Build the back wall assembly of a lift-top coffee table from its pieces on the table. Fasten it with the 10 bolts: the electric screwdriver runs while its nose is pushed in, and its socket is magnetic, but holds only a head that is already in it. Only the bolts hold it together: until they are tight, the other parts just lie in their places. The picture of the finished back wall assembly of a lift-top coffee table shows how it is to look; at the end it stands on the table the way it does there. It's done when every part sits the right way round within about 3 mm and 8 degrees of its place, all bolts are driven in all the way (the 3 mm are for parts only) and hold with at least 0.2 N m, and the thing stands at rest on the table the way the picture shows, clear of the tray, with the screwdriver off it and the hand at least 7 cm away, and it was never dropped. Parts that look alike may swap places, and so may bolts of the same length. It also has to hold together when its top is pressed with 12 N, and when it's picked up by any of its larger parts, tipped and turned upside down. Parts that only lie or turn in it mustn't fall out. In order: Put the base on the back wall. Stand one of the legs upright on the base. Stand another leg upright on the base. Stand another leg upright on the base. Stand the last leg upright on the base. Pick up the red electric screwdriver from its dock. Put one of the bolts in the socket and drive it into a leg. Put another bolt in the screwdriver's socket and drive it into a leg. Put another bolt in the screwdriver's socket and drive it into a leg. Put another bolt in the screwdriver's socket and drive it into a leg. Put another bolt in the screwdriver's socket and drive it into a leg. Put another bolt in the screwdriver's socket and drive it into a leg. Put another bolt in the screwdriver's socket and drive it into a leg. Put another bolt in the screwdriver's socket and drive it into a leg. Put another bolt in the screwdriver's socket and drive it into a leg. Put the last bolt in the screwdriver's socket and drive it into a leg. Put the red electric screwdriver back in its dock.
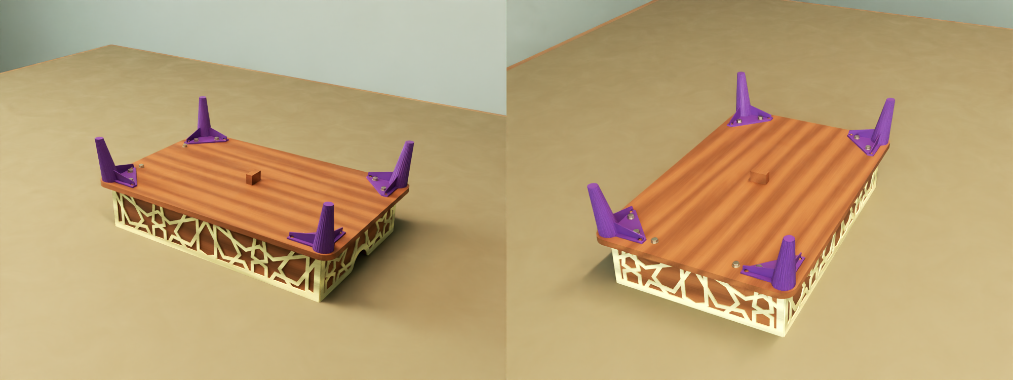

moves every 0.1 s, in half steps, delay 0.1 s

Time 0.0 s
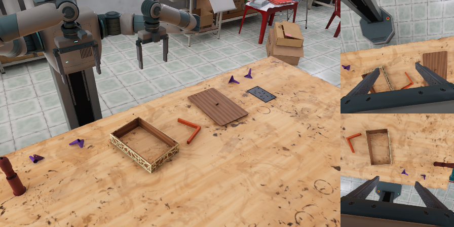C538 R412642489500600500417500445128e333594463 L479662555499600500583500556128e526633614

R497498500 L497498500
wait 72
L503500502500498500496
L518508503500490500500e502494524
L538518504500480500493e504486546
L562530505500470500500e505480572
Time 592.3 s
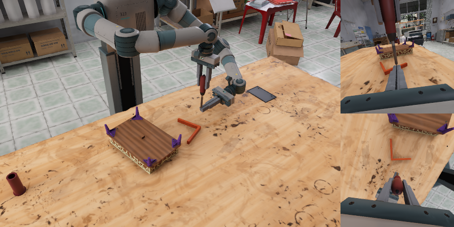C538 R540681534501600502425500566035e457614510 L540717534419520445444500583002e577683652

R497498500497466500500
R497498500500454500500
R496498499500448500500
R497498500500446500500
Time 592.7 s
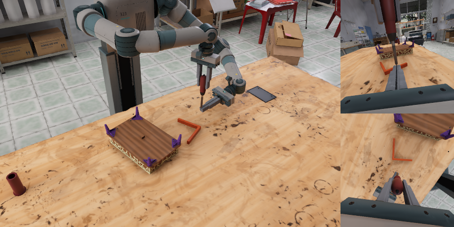C538 R540681534501600501417500556035e457614511 L540717534419520445444499583002e577683652

R497498500498444499500
R497498500498444499500
R496498502498444499500
R497498500498444499500
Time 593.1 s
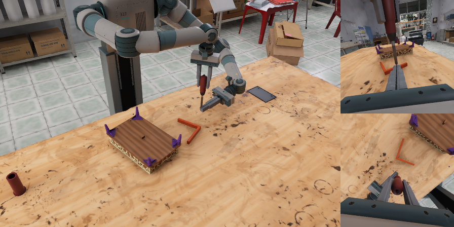C538 R540681534500600502404500530035e457614511 L540717534419520445444499583001e577683652

R497498500498446499500
R497498500498446499500
R497498500498446499500
R497498500498444499500
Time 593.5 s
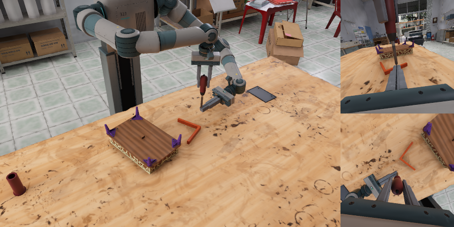C538 R540681534500600502400500501035e457614511 L540717534419520445444500583001e577683652

R497498500498444499500
R497498500498444499500
R497498500498446499500
R497496500498446499500
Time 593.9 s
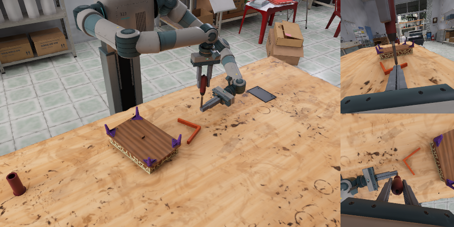C538 R540681534500600502404500472035e458615511 L540717534419519445444500583001e577683652

R497496500500450500500
R497494500500464500500
hold
hold
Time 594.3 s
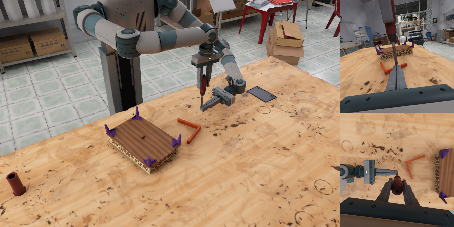C538 R540682534499600502415500448035e458615511 L540717534419519445444500583002e577683652

hold
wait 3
R499496502498500499500
hold
hold
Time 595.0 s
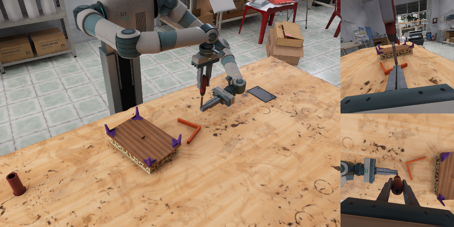C538 R540682534499600502417500445035e458615511 L540717534419519445444500583002e576683652

R497494500 L497498500500500500514
L497498500500500500505
hold
hold
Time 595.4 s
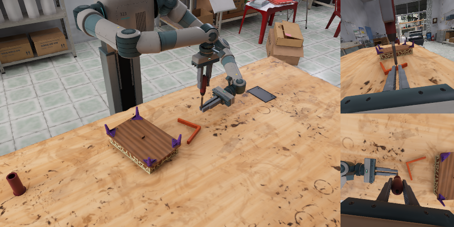C538 R540681534499600501417500445035e458615511 L540717534419519445444499583004e576683652

hold
R497488500
R497480500
R497472500
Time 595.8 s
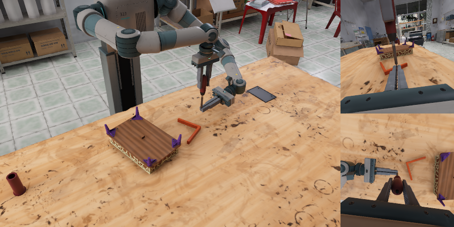C538 R540681534499600501417500445035e458615511 L540717534419519445444499583004e576684652

R497468500 L498498503
R497468500 L502498507
R496468502 L508498509
R496476502 L515498514
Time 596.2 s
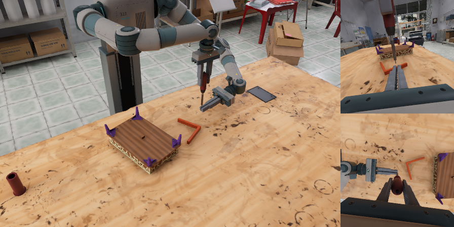C538 R540677534500600501417500445035e458612511 L540717534419519445444499583004e576683652

L519498518
L515498514
hold
hold
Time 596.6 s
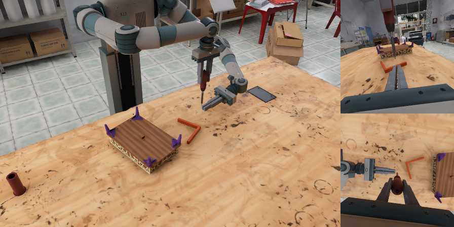C538 R540675534499600501417500445035e458611511 L543717536419519445444499583004e577683654

hold
hold
hold
hold
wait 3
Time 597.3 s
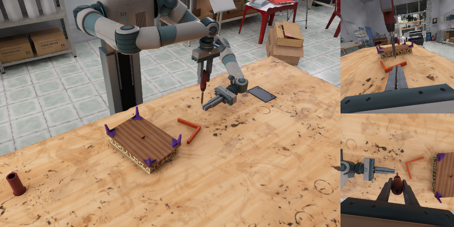C538 R540675534499600501417500445035e458611511 L543717537419519445444499583004e577683654

hold
hold
hold
hold
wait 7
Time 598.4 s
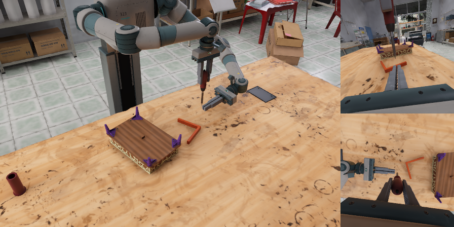C538 R540675534499600501417500445035e458611511 L543717537419519445444499583004e577683654

hold
hold
hold
hold
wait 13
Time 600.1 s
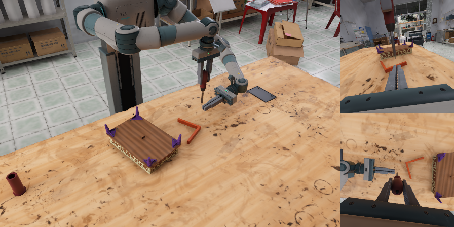C538 R540675534499600501417500445035e458611511 L543717537419519445444499583004e577683654

hold
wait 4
L499496502
R494482498500506500500 L510488510501500498500
R492464494500516500500 L526476522504500498500
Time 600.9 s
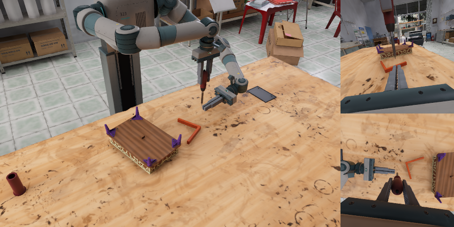C538 R540675534499600501417500445035e458611511 L543717537419519445444499583004e577683654

R482454474500528500500 L546472536515496497500
R470456451500538500500 L559476548528494496500
R456468426500544500500 L567486554539490495500
R446484410500548500500 L569494558546490496500
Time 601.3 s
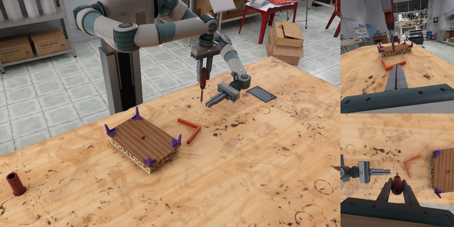C538 R538670531499600501411500455035e456608510 L549714541420523445443495582004e581678658

R442494402500550500500 L569498561551488494500
R440500401500552500500 L572500564551486494500
R440502401500552500500 L574498565549484492500
R439502402500552500500 L575500566549482492500
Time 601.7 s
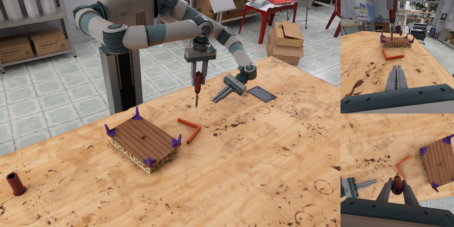C538 R531669517500600501402500479035e446607504 L560714549424538448438477575004e587668664

R439502402500550500500 L577498564547480491500
R438502401500550500500 L574498565547478491504
R439502399499550502500 L575498566546478490500
R439502399499552502500 L574496568546476490500
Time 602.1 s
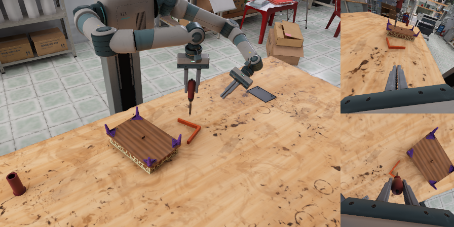C538 R522669502500600502400500505035e437608499 L571714559430554452430463561005e591658670

R439502399499552502500 L577496567544474489500
R439504399498552499500 L577496567544472489500e514444521
R442504402498550499500 L577498564543472487500
R444504403498550499500 L578496566543472487500
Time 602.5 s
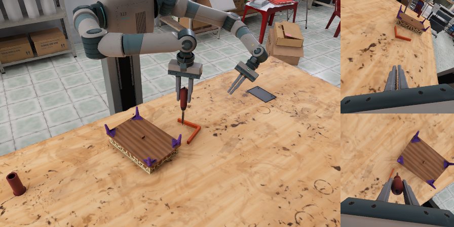C538 R513670487500600501405499532035e428609495 L583714569439568458421454541005e593650675

R447512411500544500500 L578498566541470486500
R455524424500536500500 L577498567541468486500
R466538446500526500500 L575498566538466484500
R479550468 L575496566538466484500
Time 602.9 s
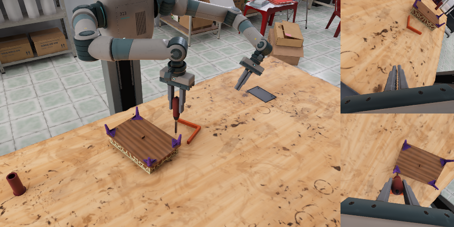C538 R506673473500600501416499554035e422610493 L595714579450580466413453518005e595643679

R488544486 L577494564536466483500
R494530495 L578492566535464481503
L578494566533464480500
R497502500 L575492566532462479500
